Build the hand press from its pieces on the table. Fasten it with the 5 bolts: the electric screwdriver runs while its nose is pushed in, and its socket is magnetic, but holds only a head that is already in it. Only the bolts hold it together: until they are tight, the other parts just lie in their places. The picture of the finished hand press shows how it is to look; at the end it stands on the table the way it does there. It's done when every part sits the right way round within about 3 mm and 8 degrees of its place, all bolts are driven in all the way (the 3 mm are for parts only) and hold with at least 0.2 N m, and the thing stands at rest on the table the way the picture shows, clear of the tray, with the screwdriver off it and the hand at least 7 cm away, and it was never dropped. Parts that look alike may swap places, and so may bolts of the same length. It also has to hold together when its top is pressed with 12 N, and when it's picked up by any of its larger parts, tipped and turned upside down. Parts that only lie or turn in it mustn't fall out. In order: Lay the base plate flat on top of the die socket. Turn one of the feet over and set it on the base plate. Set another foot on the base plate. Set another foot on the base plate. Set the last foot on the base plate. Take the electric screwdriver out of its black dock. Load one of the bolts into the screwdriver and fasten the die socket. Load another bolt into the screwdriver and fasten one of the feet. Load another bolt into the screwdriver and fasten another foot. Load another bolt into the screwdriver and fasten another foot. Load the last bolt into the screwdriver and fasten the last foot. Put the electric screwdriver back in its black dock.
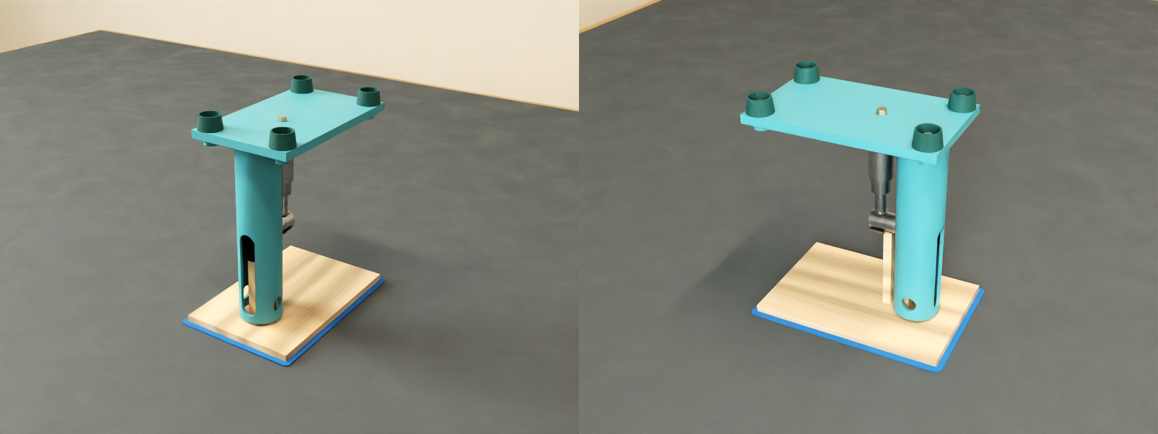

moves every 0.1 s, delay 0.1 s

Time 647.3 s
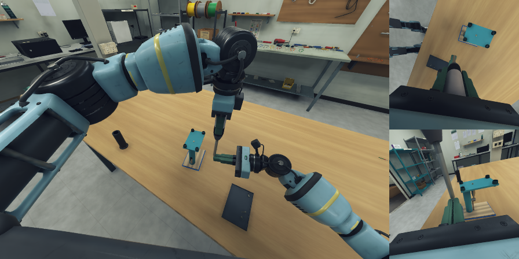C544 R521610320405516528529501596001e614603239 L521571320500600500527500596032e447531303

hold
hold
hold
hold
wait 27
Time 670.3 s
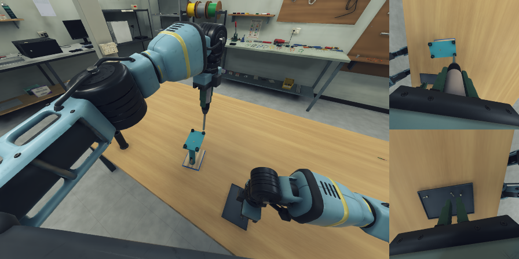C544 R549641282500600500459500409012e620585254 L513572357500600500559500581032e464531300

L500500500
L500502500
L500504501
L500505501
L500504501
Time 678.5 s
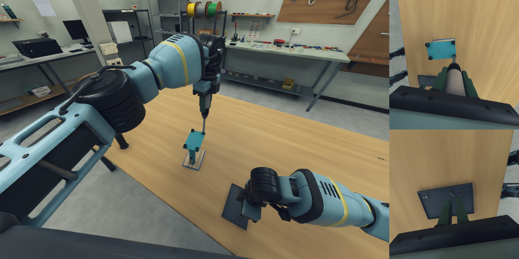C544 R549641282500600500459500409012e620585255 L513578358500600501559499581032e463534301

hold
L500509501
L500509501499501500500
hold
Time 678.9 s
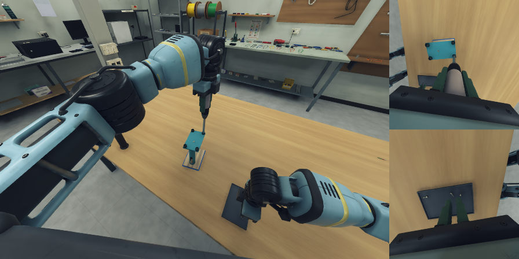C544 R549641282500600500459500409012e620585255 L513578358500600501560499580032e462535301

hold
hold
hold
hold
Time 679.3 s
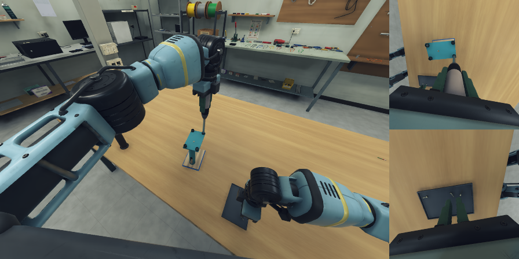C544 R549641282500600500459500409012e620585255 L513578358500600501560499580032e462535301

hold
hold
L501509500500501500500
hold
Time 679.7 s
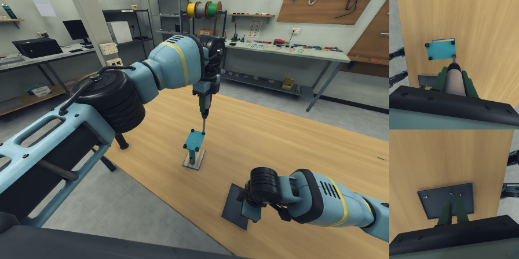C544 R549641282500600500459500409012e620585255 L513578358500600501560499580032e462535301

hold
hold
hold
L500509501
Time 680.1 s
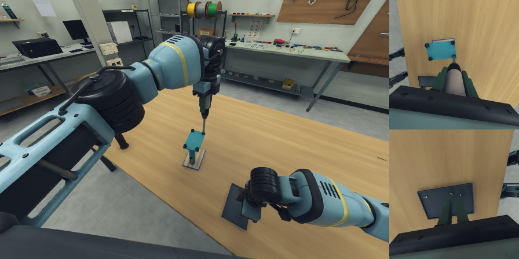C544 R549641282500600500459500409012e620585255 L513579358500600501560499580032e462535301

hold
hold
hold
L501509501499501500500
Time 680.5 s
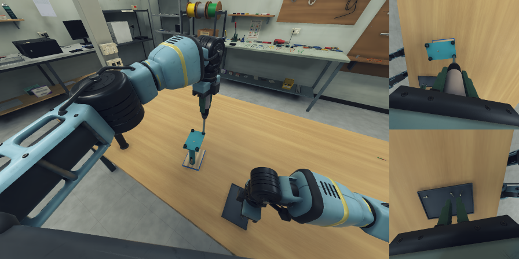C544 R549641282500600500459500409012e620585255 L513579358500600501560499580032e462535302

hold
hold
hold
hold
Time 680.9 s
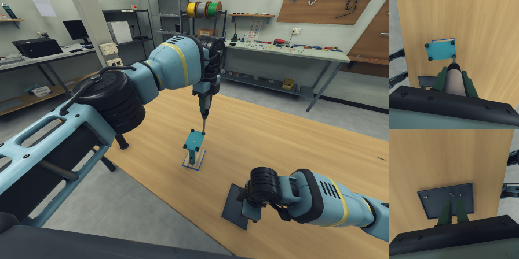C544 R549641282500600500459500409012e620585255 L513579358500600501561499579032e462535301

hold
L500509500
hold
hold
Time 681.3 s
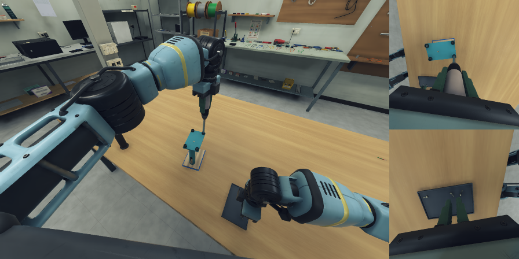C544 R549641282500600500459500409012e620585255 L513579358500600501561499579032e462535302

L501509501
hold
L501509500500501500500
hold
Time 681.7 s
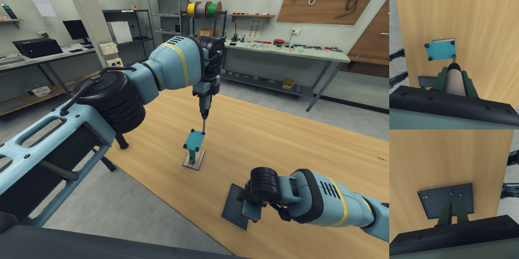C544 R549641282500600500459500409012e620585255 L513579358500600501561499579032e462535302

L500509501
L500509501499501500500
L500500501500500500500
hold
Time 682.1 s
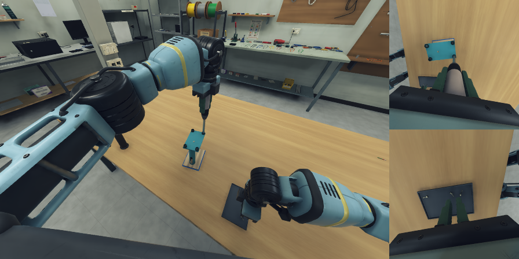C544 R549641282500600500459500409012e620585254 L513579358500600501561499579032e462535301

hold
hold
hold
hold
hold
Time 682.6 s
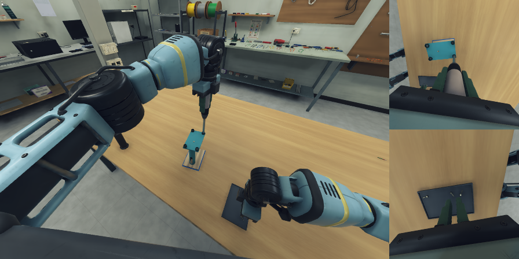C544 R549641282500600500459500409012e620585254 L513578358500600501561499579032e462535301

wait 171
R500503501
R500506501500501500500
R500511501
R500514501500501500500
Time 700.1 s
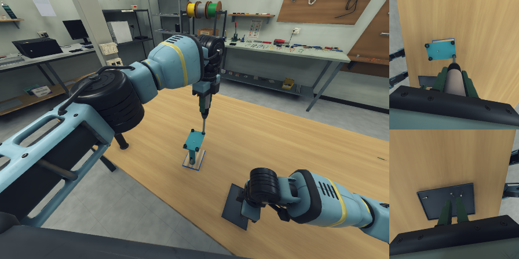C544 R549644282500600500458500409012e620586254 L513578358501600501561499579032e462535301

R500514501
R500511501500501500500
R500507501
R500504501
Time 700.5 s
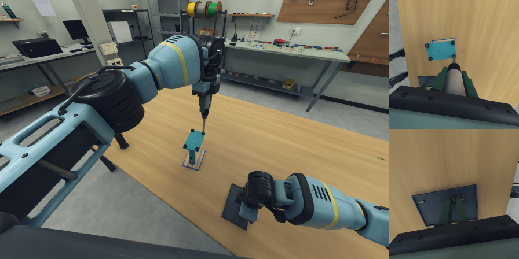C544 R549649283500600500457500410012e619587253 L513578358500600501561499579032e462535301

hold
R500501500
R500501500
R500502500500500500488
hold
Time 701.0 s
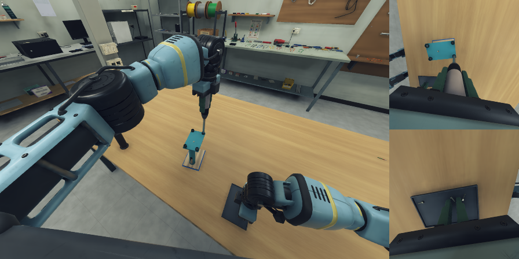C544 R548649283500600500457500410007e619588253 L513578358500600501561499579032e462535301

hold
R501501500
hold
hold
hold
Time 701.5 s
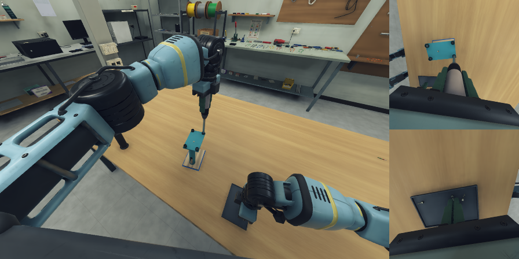C544 R549649283500600500457500410002e619588253 L513578358501600501561499579032e462535301

hold
hold
Re502491506
hold
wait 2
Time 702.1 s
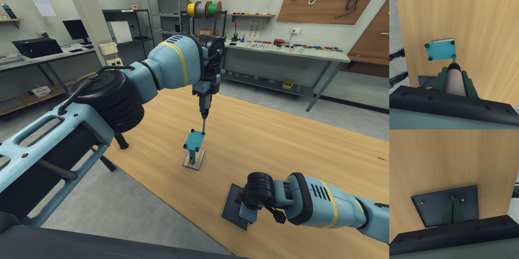C544 R549649283500600500457500410002e620585255 L513578358501600501561499579032e462535301

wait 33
R500499501 L501501500
R500497500 L501498500
R499494501499501501500 L501495499500501500500
R499491501498503501500 L501491496500502500500
R498489502496506502500 L502486489500505500500
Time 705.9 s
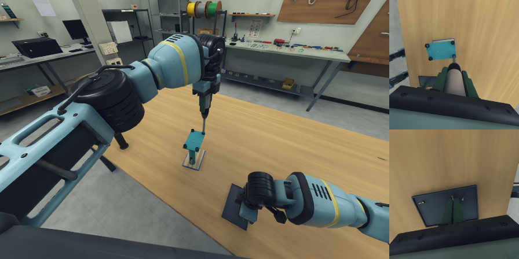C544 R549647283499600499456499410002e620584255 L513577357500600501562499579032e461534301

R496488502493508503500 L504486480500510500500
R495488504490512504500 L505487471500515500500
R494488505487515504500 L507489462499519500500
R493488505485518505500 L509490456499522500500
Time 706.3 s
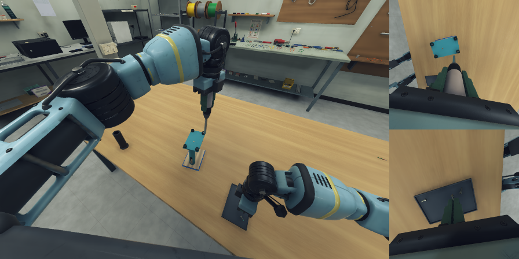C544 R547642284494599487444486419002e619583257 L515572347500600501574499567032e453531303

R492489506484520506500 L509492452499524500500
R492490507483521507500 L509494454499522500500
R491490508483522507500 L508496461499519500500
R491490509483522506500 L506497471499514500500e497492499
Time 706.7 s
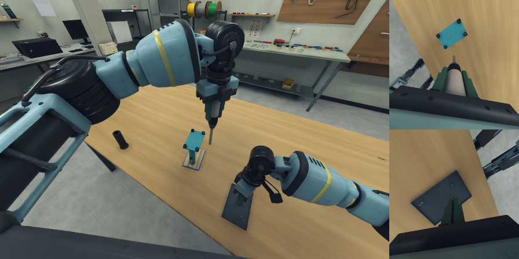C544 R543637287478592468425462446002e617584259 L519569328500600501592499539032e447531303

R491490509483522506500 L504498482499510500500
R490490508483522507500 L503498490e500492498
R490490508483522507500 L502499496500502500500
R491489510483521507500
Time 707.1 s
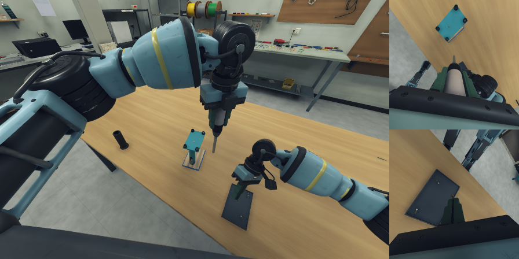C544 R539633292456578456418445485002e615586259 L521569321500600500596500527032e447528303

R491491510483521507500 L500501500
R490489512483522506500
R490488512483522506500
R490488512483522507500
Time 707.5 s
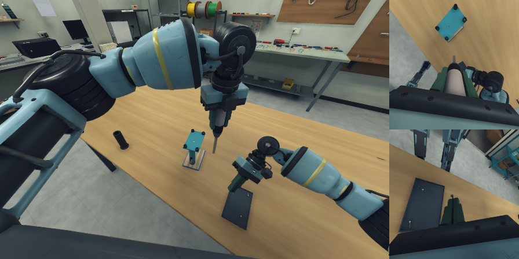C544 R535628297435561456425439526002e615589257 L521569321500600501596499527032e447529303

R491489513483522507500
R491489513483522507500
R491489513483522506500
R492489514483521506500
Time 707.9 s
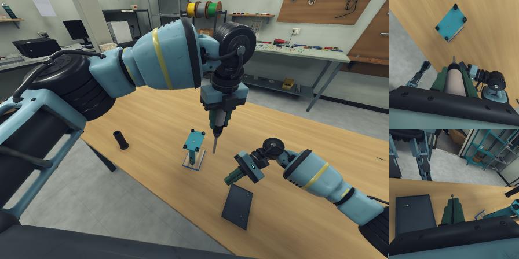C544 R531623303416543467446444563002e615593253 L521569321500600501596499527032e447529303

R493489515483521507500
R493490515483522507500
R492490514483522507500
R492490514483522507500e509504487
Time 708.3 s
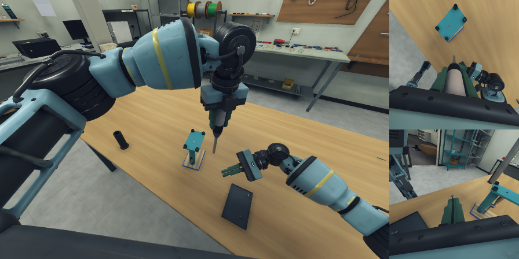C544 R528619309405528487476461589002e617596248 L521569321500600501596499527032e447529303

R494490515484522506500
R495490515484521506500
R494490514485519506500
R493493511488516505500
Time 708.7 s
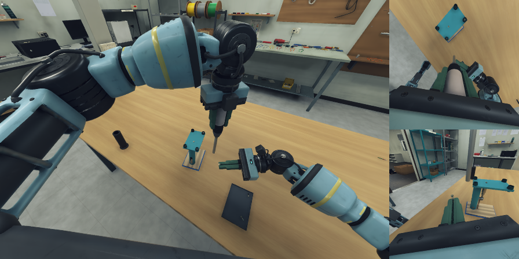C544 R526614315403519512509484598002e620595243 L521568321500600501596499527032e447528303

R493493509491513504500
R494494507493509503500
R494496506495506502500
R495497504497504501500
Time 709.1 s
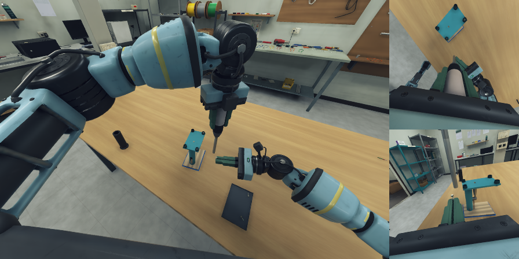C544 R523611319405516527527498596002e621595243 L521568321500600501596499527032e447528303

R496499502
R497500501
hold
hold
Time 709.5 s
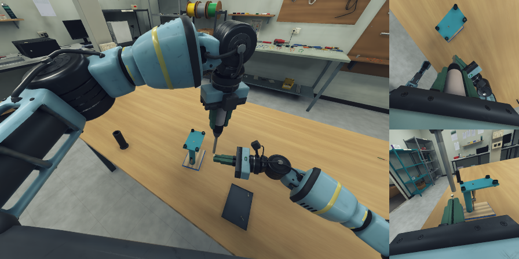C544 R521611320406516529529500596002e620595243 L521568321500600501596499527032e447528303

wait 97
L500499499
L500499498
L501500497499500501500
L501502497
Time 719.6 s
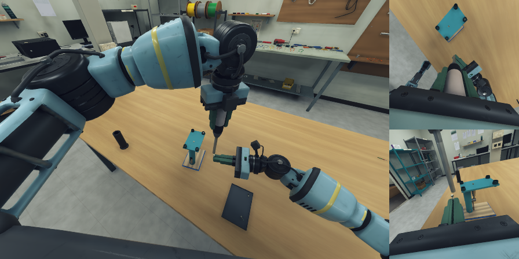C544 R521611320406516529529500596002e620595243 L521568320500600500596500527032e447528303

R500499500 L501503497
hold
L500501499
L500501500
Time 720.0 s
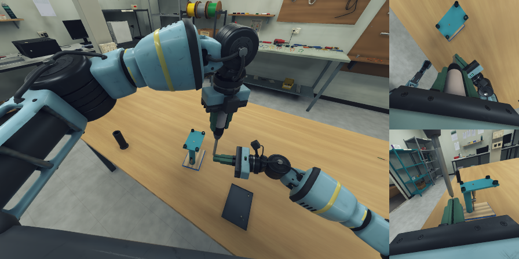C544 R521610320406516529529500596002e620595243 L521570320500600500596501527032e447529303

L500501500500496500500
L500501500500487500500
L500501500500477500500
L500500500500470500500
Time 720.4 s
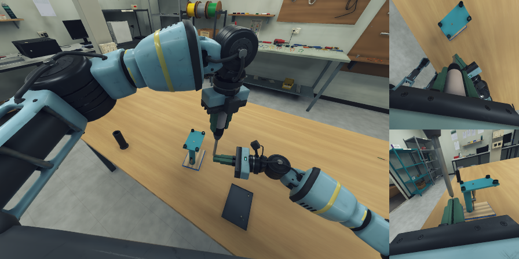C544 R521611320406516529529500596002e620595244 L521570320500600499590501545032e447529303

L500500500500466500500
L500500500500464500500
L500501500501464500500
L500501500501464500500
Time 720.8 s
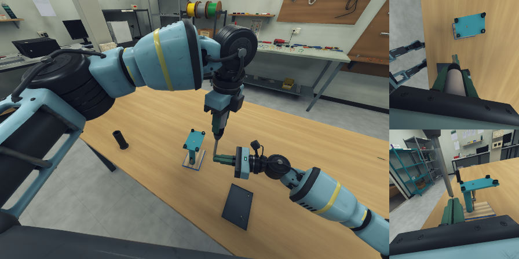C544 R521611320406516529529500596002e620595244 L521570320500600499555500584032e447528303

L500500500500464500500
L500500500500464500500
L500500500500475500500
L499501500500498500500
